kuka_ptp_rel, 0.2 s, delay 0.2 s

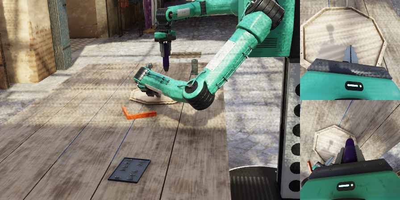R joints 82 52 -86 114 -95 90 -73, 523 -234 189, 0 0 -100, -71 -71 0, 33. L joints 41 24 -58 86 90 -67 114, 541 -22 27, -20 -74 -64, -97 26 0, 2. Torso joints 636. Base. Camera 268 1773 589, 17 -94 -31, -99 -16 -5

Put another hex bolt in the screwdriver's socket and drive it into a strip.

R: PTP_REL {A1 -0.04, A2 -0.05, A3 -0.02, A4 -0.04, A5 -0.03, A6 -0.03, A7 0.01}
R: GRIP(23.4)
L: PTP_REL {A1 -0.10, A2 -0.19, A3 -0.05, A4 -0.37, A5 -0.05, A6 0.09, A7 -0.27}
L: GRIP(0.0)
